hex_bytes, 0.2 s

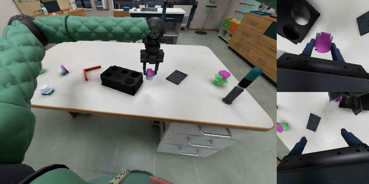R 179 125 579, 0 100 0, -99 0 12, 110. L 65 331 475, 0 100 0, 100 0 2, 51. Base. Camera 459, 0 72 70, 100 0 0

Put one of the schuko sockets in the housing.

7FF80580080080080000092C62978B80C7FD50C9FB800800800
